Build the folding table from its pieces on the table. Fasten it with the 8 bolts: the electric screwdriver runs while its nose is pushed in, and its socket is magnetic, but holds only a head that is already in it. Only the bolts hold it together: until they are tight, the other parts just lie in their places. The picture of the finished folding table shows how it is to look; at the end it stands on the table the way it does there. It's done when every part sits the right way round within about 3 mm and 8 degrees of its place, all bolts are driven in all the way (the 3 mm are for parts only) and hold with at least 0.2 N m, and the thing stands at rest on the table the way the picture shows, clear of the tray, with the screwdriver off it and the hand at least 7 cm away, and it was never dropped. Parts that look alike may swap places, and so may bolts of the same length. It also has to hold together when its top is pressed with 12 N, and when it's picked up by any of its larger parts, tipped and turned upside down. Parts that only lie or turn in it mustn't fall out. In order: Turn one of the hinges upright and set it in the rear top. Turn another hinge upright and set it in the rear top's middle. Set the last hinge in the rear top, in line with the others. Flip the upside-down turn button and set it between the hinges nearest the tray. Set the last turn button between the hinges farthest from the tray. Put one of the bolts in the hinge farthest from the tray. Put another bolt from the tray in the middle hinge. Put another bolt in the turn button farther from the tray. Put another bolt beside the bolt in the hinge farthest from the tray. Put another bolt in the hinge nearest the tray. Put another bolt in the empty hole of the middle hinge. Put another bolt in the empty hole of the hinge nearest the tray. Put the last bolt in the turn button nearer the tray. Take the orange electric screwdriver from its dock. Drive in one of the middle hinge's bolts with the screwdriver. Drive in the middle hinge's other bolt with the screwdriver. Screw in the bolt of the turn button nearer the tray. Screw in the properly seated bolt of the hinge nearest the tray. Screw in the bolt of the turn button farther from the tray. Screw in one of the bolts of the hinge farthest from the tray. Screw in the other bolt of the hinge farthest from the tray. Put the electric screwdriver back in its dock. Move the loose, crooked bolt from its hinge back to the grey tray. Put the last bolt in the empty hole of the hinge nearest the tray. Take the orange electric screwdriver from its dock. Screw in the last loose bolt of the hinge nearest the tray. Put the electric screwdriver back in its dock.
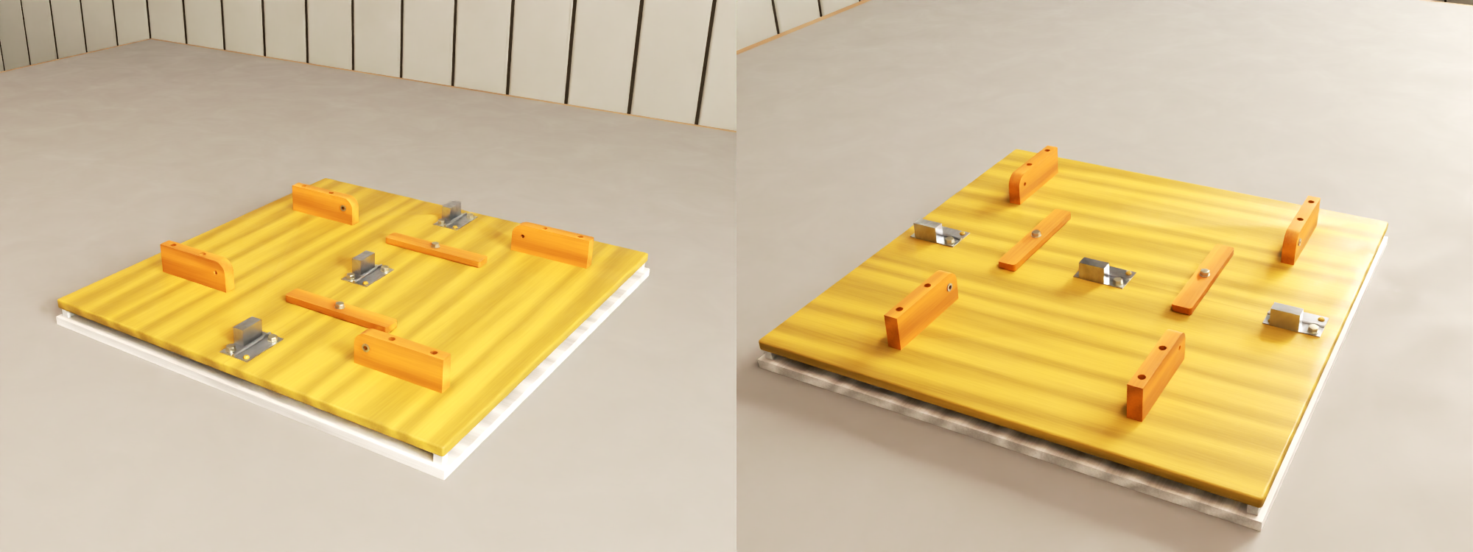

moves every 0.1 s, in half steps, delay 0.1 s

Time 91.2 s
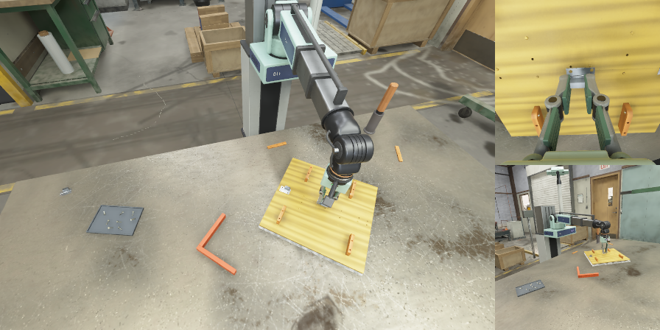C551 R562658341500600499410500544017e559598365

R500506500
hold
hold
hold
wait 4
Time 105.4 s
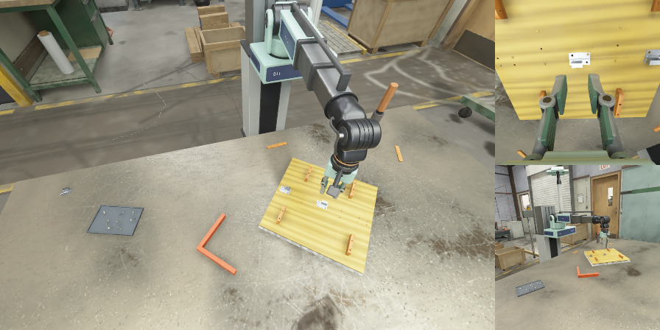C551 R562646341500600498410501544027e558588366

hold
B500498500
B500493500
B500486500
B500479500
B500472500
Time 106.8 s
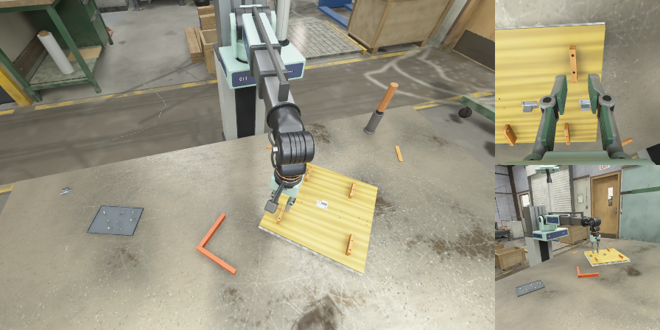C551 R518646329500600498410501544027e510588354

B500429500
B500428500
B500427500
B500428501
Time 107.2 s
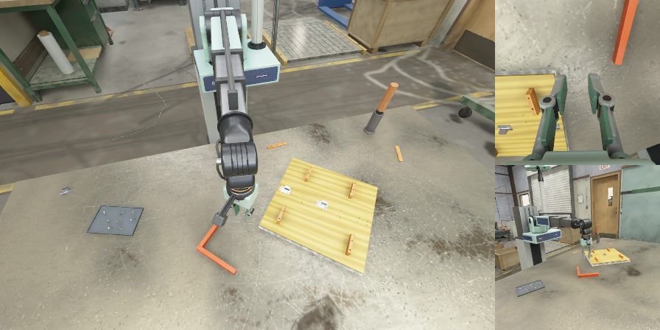C551 R488646321501600498410501544027e480588346

B500429501
B500431500
B500433500
B500436500
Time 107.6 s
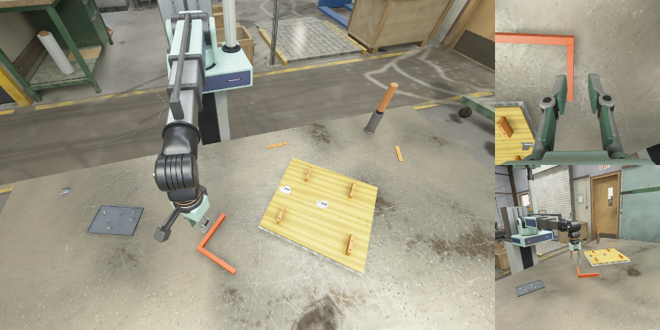C551 R458646313501600498410501544027e451588338

B500440500
B500444500
B500450500
B500455500
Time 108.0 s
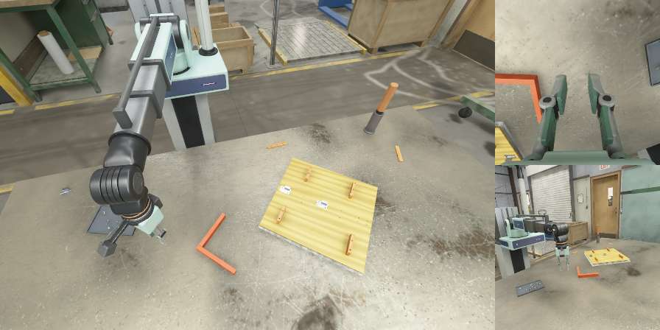C551 R434646307501600498410501544027e428588331

B500462500
B500468500
B500475500
B500482500
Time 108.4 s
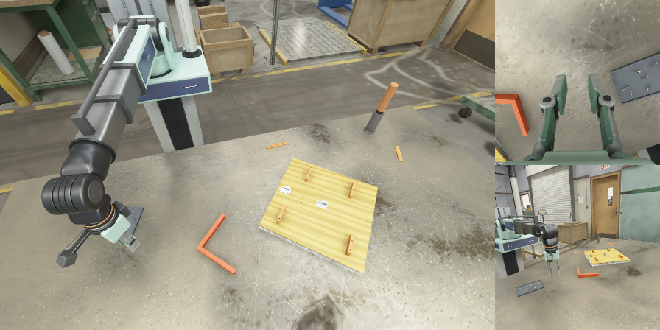C551 R419646303501600498410501544027e414588328

B500490500
hold
hold
hold
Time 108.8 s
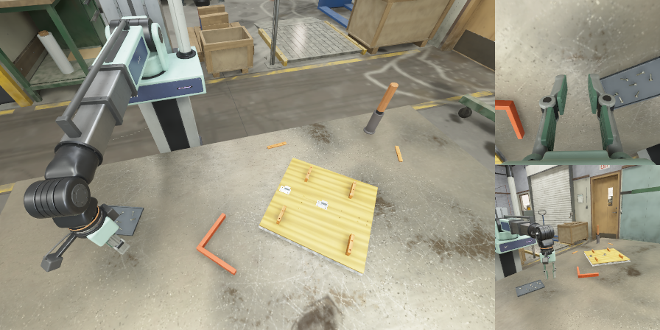C551 R415646302501600498410501544027e411588327

hold
hold
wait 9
R497500502
R490500506500504500500
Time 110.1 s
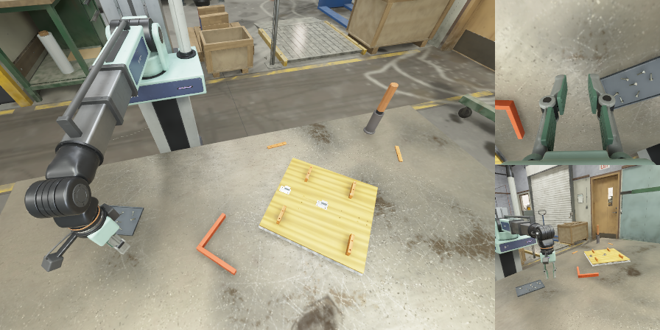C551 R415646302500600498410501544027e411588327

R478500517500510500500
R457502533500518500500
R436504548500524500513
R414506565500532500500
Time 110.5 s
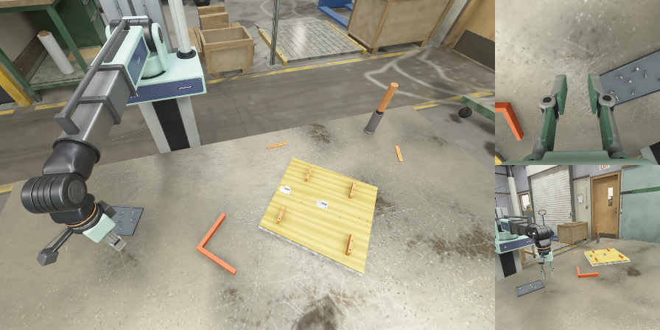C551 R409647306500600498414501551027e407588331

R397506576502538499500
R389508583502544499500
R386508585503544501500
R386508585501546502500
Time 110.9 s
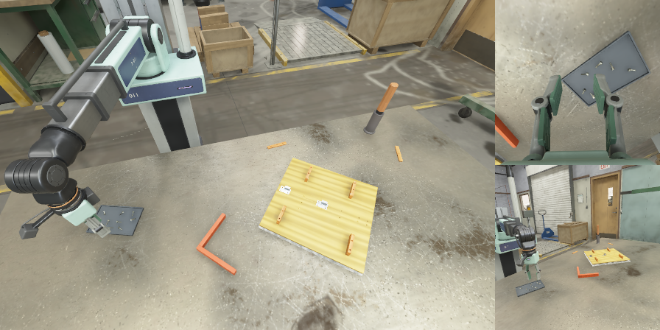C551 R392648318501600498427502569040e392589344

R385508584501544502500
R385508584501544502500
R385508584501544502500
R386508585501546502500
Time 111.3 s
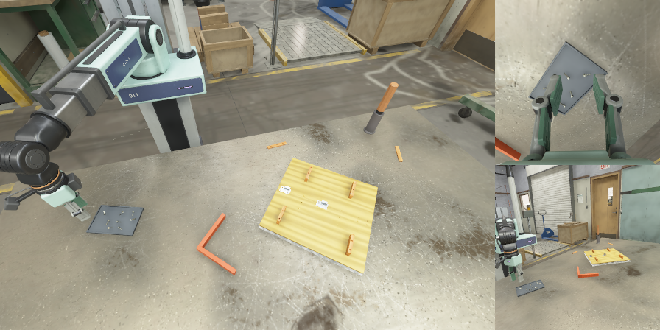C551 R374649331500600499446501584040e377590357

R386508585501546502500
R386508585502544499500
R388508584502544499500
R388508581503542501500
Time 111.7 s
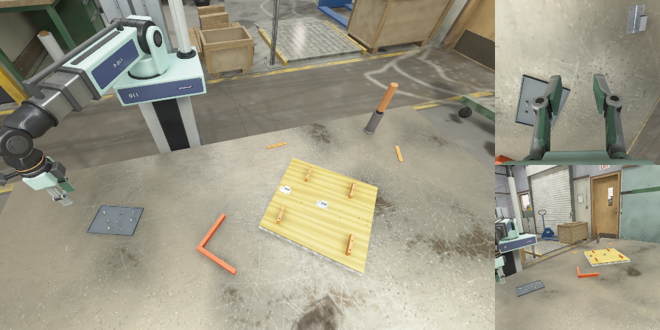C551 R355650345500600499469501595040e362591369

R397510576501540502500
R414514565501534502500
R434520549501526502500
R458526532501518502500
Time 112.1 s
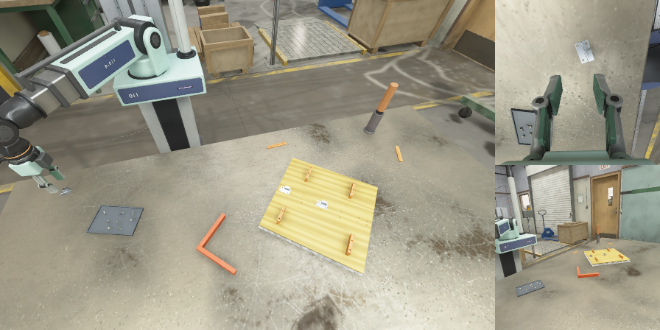C551 R340653356500600499489501599040e350593379

R476526518
R489522509
R497514502
R500508500
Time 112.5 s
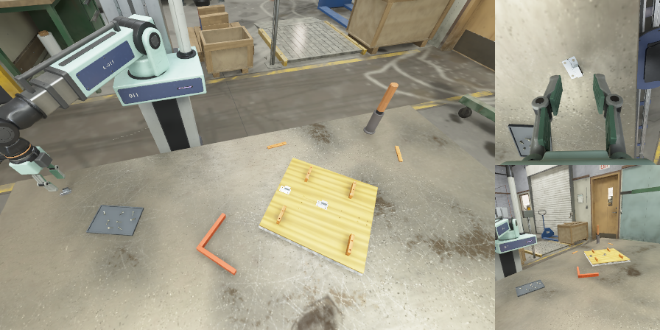C551 R337656358499600500493500600040e348596381

hold
hold
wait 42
R500502500500498500472
R500504500500494500500
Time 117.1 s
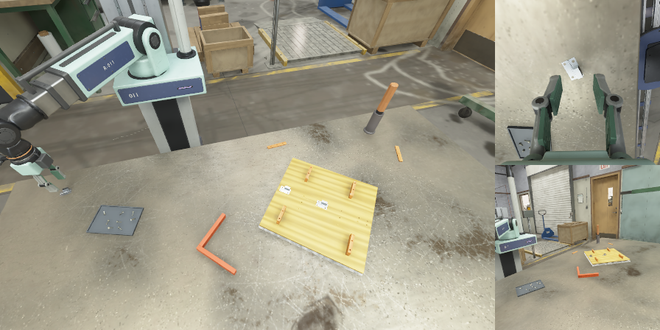C551 R337657358499600500493500600040e348596381

R500506500500484500500
R501512502500472500500
R503516501500460500500
R503522501500454500500
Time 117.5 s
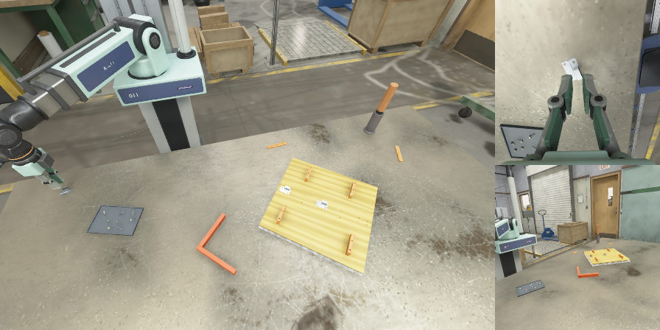C551 R338658358499600500480500598012e348597381

R503524501500452500500
R503524501500460500500
R503522501500470500500
R501516502
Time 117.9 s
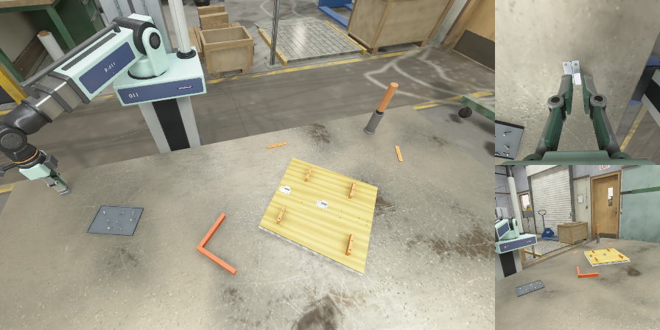C551 R338662359500600500458500591012e349600381

R500510500
R500506500
R500502500500498500500
hold
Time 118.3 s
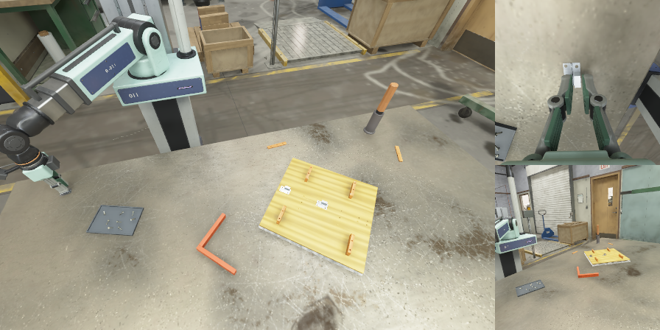C551 R338664359500600500455500589012e349601381

hold
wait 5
R500500500500502500500
R501502502500504500500
R501504502
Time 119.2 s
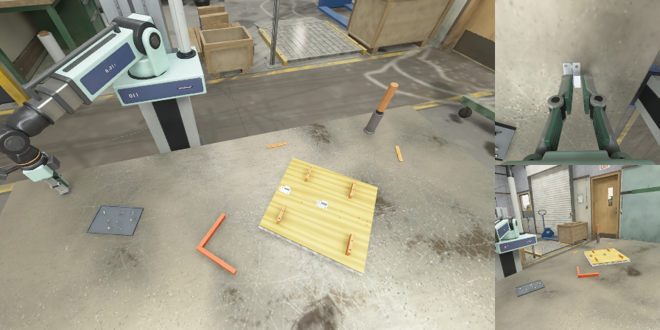C551 R338663359500600500455500589012e349601381

R501508502
R500512500
R500512500
hold
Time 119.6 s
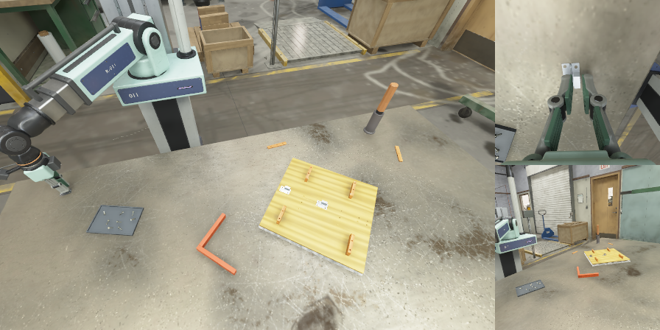C551 R338665359500600500456500590012e349603381

hold
R500502500
hold
R500502500
R500504500
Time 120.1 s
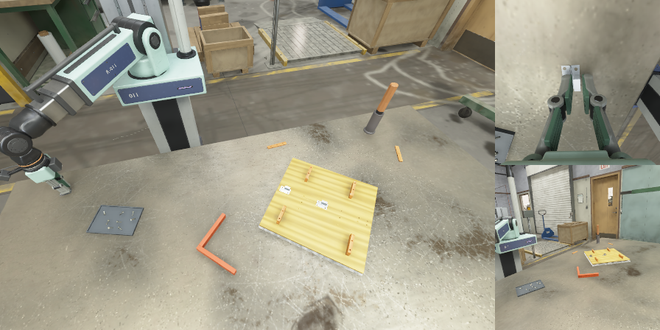C551 R338666359500600500456500590012e349603381

hold
R500504500
R500500500
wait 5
R500500500500500500494
hold
hold
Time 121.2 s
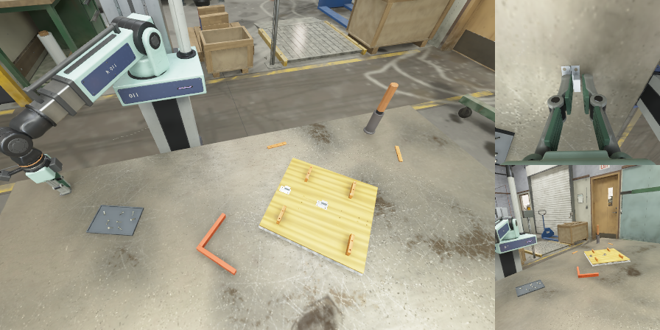C551 R338666359500600500456500590012e349603381

hold
hold
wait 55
R500496500
R500492500
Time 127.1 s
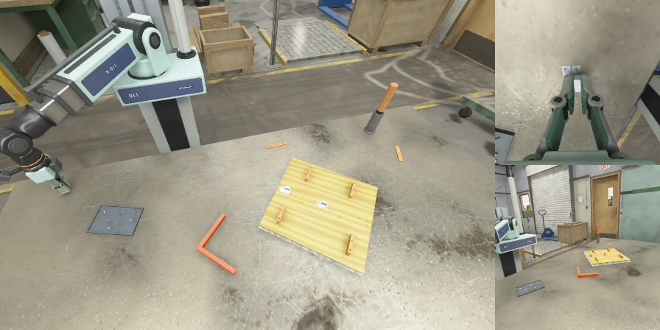C551 R338666359500600500456500590007e349603381

R502484499
R503478498
R512470492500502500500
R525466487500504500500
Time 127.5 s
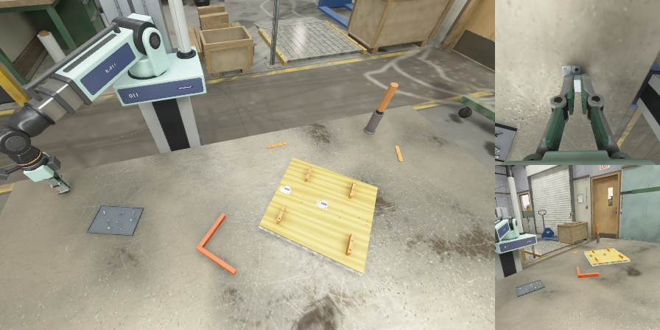C551 R339663359500600500456500590007e349601381

R549462476500506500500
R574462467500508500500
R600464459500510500500
R617466456500512500500
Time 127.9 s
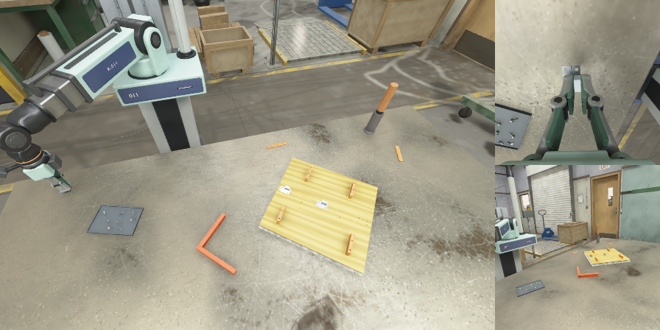C551 R349657354499600500460500592007e358596377

R628470458500514500500
R633474462499514498500
R635478470499514498500
R637480476499514498500
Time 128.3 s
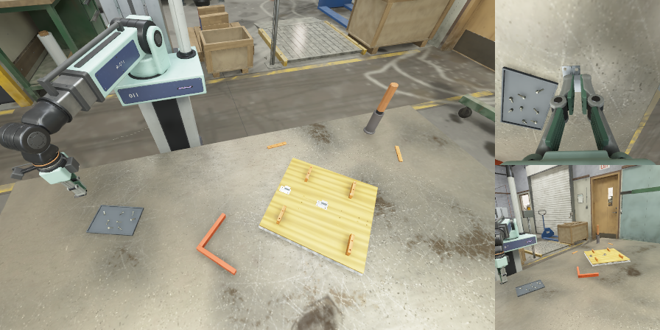C551 R370652347499600500467500594007e374592372

R640482481499514498500
R641484486499514498500
R642486492499514498500
R641486497502514499500
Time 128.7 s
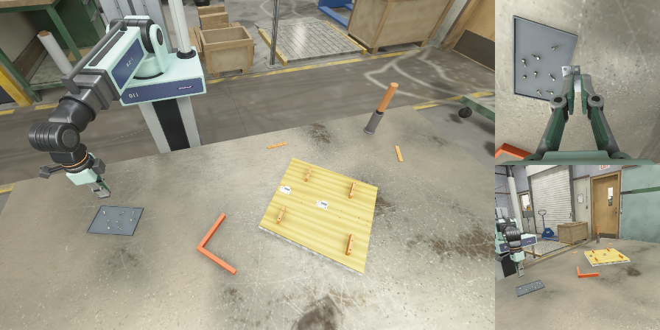C551 R392649345499600499474500597007e393590370

R641486504502514499500
R643486508502514499500
R642488511499514498500
R643490508499514498500
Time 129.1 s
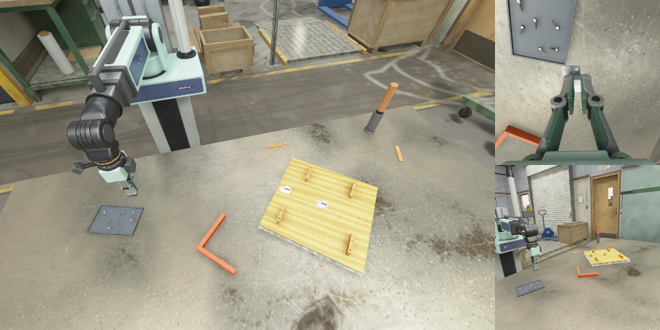C551 R415647345498600500482500598007e411588370

R641490502499514498500
R640490496501514497500
R640490488501514497500
R641490486501516497500
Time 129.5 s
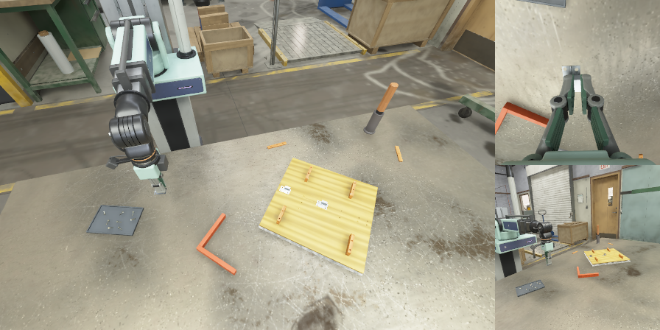C551 R438645345498600499490500599007e430587369

R643492482500516500500
R643494482500514500500
R643496482500514500500
R643496482501514497500
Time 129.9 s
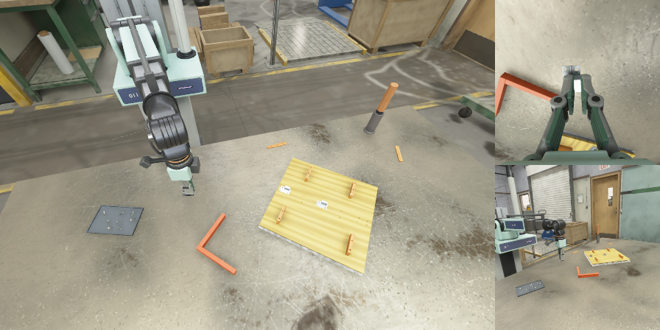C551 R461644342498600499498501600007e449586365

R643498482501514497500
R643498482501514497500
R641498483499514498500
R640498481500516500500
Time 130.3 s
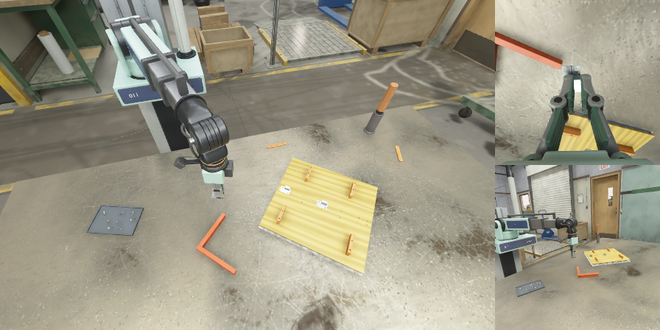C551 R484644339498600500506500600007e469586360

R640500481500516500500
R642502480500514500500
R641504483499514498500
R641504483499514498500
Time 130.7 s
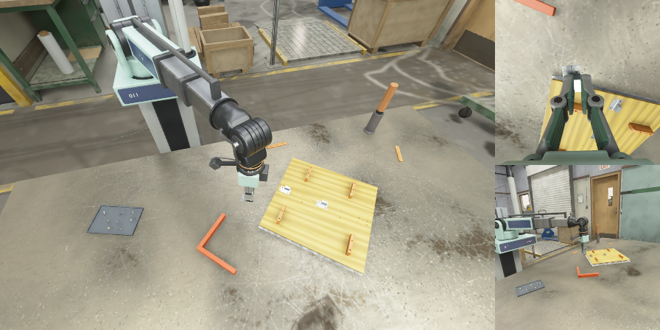C551 R506644336498600499515501599007e490586356

R641504483501514497500
R641506483502514499500
R641508483502514499500
R641508483500514500500
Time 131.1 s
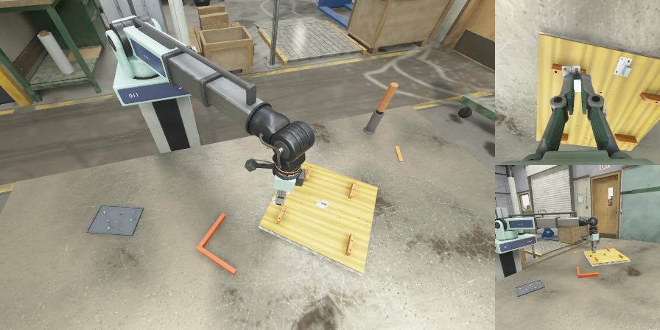C551 R529645333498600500523501597007e511587352

R641510483499516498500
R643510482499516498500
R641512483499514498500
R640512481500514500500
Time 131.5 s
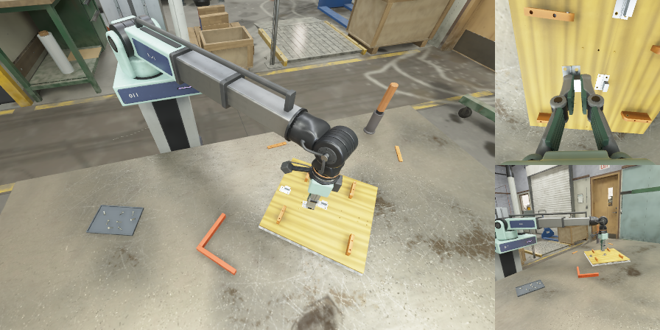C551 R552646330498600499531501595007e532588348

R640514481500514500500
R639518479500514500500
R636524482500514500500
R627530483499512498500
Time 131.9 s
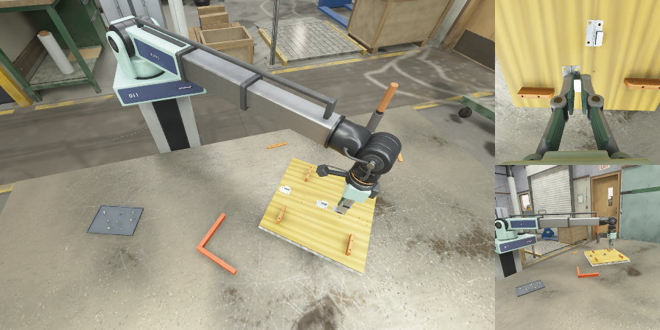C551 R574649327498600500538501592007e554591344

R607536486499510498500
R583538489499508498500
R552538493502506499500
R529534498
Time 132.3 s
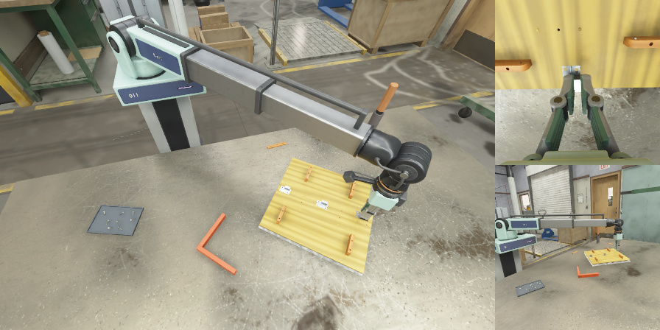C551 R589655325498600499543501590007e568596341

R513526499
R506518501
hold
hold
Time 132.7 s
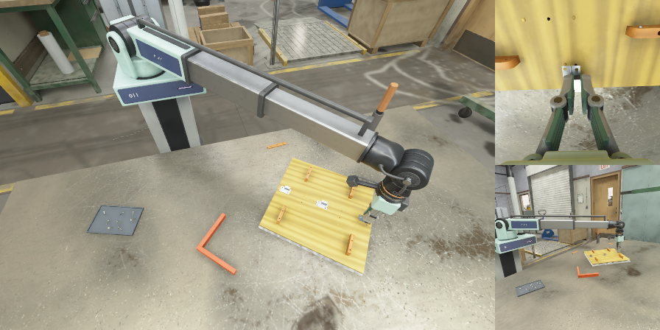C551 R591659325498600500543501590007e570599340

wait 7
R499502498
R497504499502502499500
R496506498
R497508499
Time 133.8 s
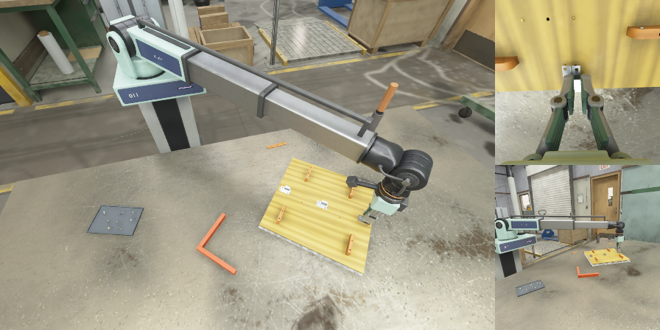C551 R590659325499600501544500590007e569600340

R499508498
hold
R500504500
R500504500
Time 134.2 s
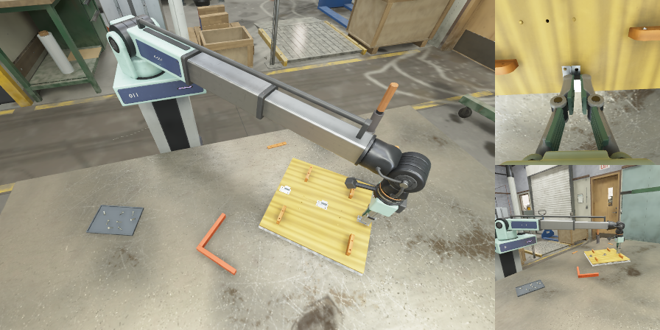C551 R590660325499600501544500590007e569601340

hold
R500504500
hold
R500502500
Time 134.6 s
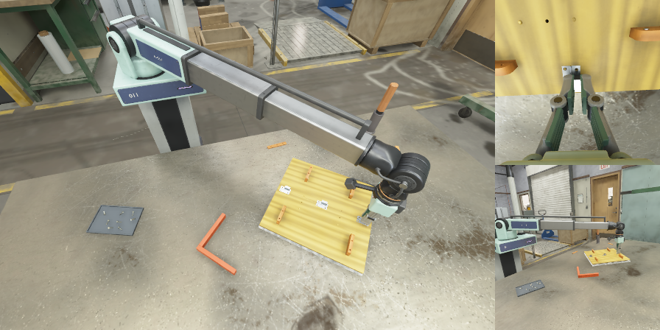C551 R590661325499600501544500590007e569601340

R500502500
R500504500
hold
R500504500
hold
R500506500
hold
R500500500
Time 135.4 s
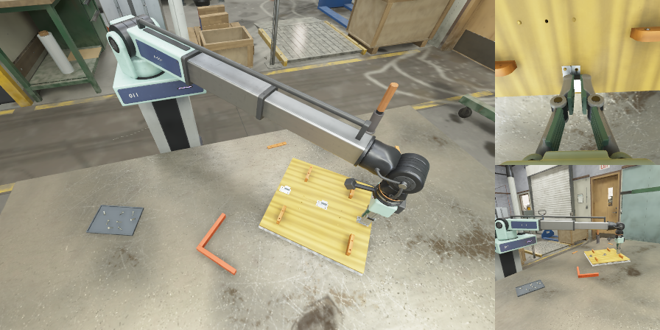C551 R590661325499600501544500590007e569602340

hold
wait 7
R500500500500500500509
hold
hold
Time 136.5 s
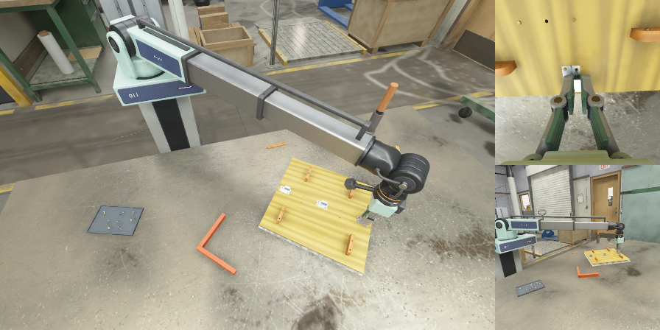C551 R590661325499600501544500590007e569601340

hold
hold
hold
hold
